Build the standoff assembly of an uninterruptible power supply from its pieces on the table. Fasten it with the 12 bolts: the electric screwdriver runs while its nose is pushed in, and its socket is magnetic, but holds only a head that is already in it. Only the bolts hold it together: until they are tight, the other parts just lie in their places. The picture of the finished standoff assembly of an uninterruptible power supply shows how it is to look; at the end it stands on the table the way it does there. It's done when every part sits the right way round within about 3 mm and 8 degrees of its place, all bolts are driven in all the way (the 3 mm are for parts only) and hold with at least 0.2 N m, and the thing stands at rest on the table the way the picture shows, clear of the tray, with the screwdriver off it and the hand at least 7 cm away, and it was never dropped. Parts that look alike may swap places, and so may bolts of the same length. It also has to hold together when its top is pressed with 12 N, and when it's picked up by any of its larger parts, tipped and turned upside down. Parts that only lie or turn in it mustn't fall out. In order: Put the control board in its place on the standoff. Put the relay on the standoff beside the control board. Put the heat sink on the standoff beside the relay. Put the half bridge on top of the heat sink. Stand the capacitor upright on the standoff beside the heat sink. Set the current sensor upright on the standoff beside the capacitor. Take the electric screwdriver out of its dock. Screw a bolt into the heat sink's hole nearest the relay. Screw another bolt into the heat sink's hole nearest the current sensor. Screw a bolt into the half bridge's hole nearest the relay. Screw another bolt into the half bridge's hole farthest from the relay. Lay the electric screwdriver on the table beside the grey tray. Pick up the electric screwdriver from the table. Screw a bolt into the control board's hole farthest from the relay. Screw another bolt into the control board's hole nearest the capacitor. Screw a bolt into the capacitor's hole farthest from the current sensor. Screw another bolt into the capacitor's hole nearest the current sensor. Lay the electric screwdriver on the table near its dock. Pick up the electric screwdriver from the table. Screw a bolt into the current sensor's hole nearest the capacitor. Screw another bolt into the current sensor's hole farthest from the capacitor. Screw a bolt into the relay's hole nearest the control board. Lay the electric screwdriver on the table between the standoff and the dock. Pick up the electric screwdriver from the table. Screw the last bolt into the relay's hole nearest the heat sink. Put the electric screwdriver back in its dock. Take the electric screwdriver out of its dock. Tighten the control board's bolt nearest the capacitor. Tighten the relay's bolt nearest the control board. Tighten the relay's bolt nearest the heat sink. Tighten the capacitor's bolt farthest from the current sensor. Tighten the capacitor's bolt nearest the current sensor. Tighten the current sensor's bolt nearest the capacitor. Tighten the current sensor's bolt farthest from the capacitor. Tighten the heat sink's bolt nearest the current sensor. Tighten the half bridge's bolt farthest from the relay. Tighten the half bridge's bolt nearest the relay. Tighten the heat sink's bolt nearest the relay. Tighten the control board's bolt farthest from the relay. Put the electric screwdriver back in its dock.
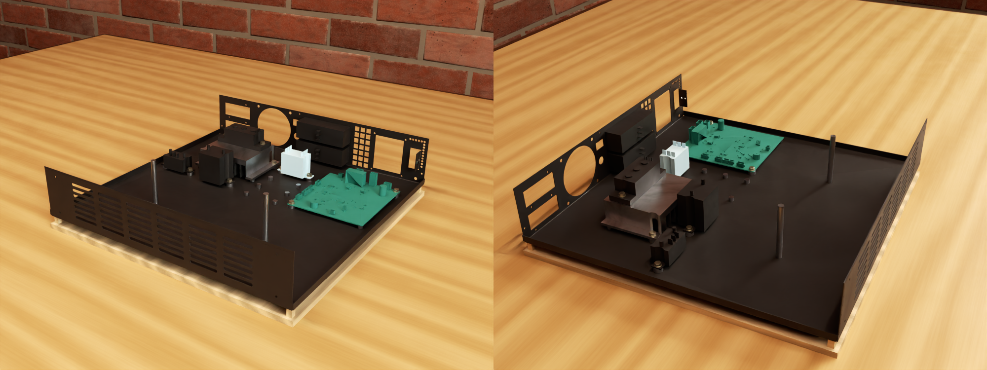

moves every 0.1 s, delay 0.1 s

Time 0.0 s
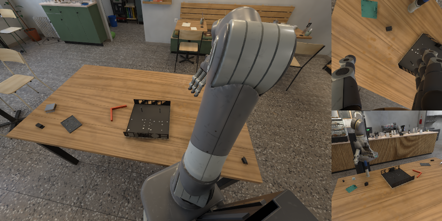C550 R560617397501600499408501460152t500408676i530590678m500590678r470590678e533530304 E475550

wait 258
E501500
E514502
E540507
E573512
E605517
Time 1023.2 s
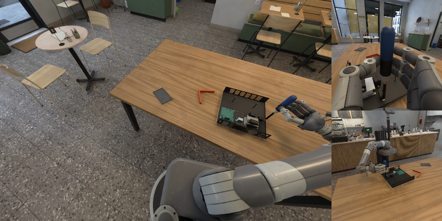C556 R672651358432495573573502569026t500473675i530523678m500523678r470522678e639606276 E512556

hold
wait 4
R500499500
hold
hold
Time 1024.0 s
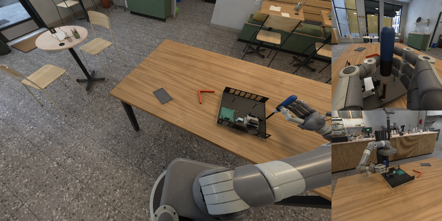C556 R673651358432495573573502568026t500473675i530523678m500523678r470522678e639606276 E512556

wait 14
R499499500
R497500500
R495502500
R494503500
R495503499
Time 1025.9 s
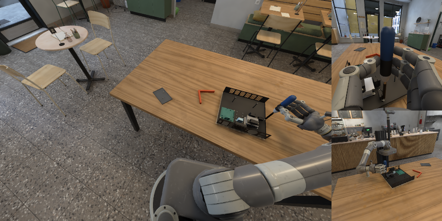C556 R671652358432495573573502568026t500473675i530523678m500523678r470522678e638605276 E512556

R497502499
R499502500
R500503501
hold
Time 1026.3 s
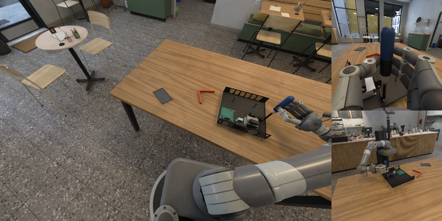C556 R670653358432495573573502568026t500473675i530523678m500523678r470522678e638605276 E512556

R500501500
hold
hold
hold
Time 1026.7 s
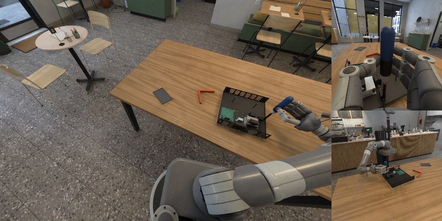C556 R670654358432495573573502568026t500473675i530523678m500523678r470522678e639606276 E512556

hold
hold
hold
hold
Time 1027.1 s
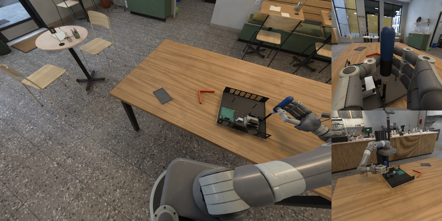C556 R670654358432495573573502568026t500473675i530523678m500523678r470522678e639606276 E512556

hold
hold
hold
hold
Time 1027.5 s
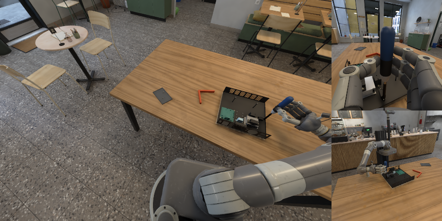C556 R670654358432495573573502568026t500473675i530523678m500523678r470522678e639606276 E512556

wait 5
R500500500
hold
R500501501
R500501501
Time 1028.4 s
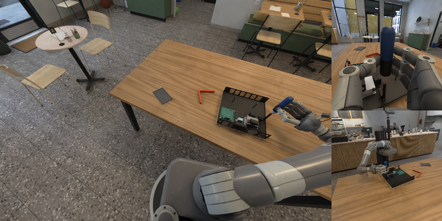C556 R670655358432495573573502568026t500473675i530523678m500523678r470522678e639606276 E512556

R499502500
R499502500
hold
R500501500
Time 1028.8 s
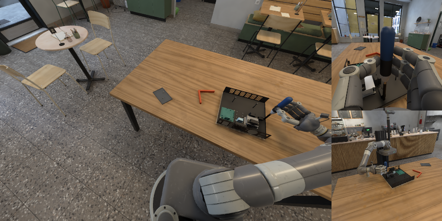C556 R670655358432495573573502568026t500473675i530523678m500523678r470522678e639607276 E512556

hold
hold
hold
hold
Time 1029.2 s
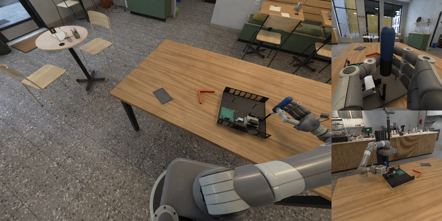C556 R670656359432495573573502568026t500473675i530523678m500523678r470522678e639607276 E512556

hold
hold
hold
hold
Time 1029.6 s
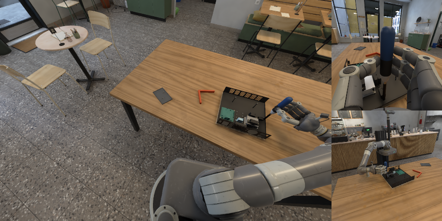C556 R670656359432495573573502568026t500473675i530523678m500523678r470522678e639607276 E512556

hold
hold
hold
hold
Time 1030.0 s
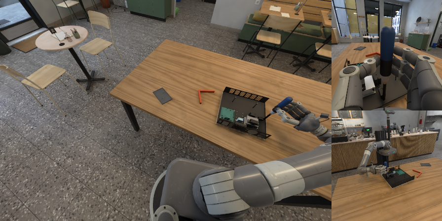C556 R670656359432495573573502568026t500473675i530523678m500523678r470522678e639607276 E512556

hold
hold
hold
R500500500
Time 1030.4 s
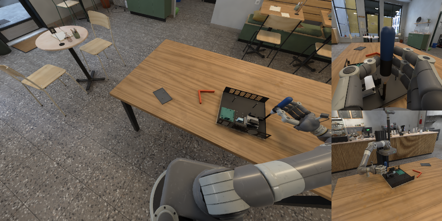C556 R670656359432495573573502568026t500473675i530523678m500523678r470522678e639607276 E512556

R500498500
R499497500
R500497500r500487495
hold
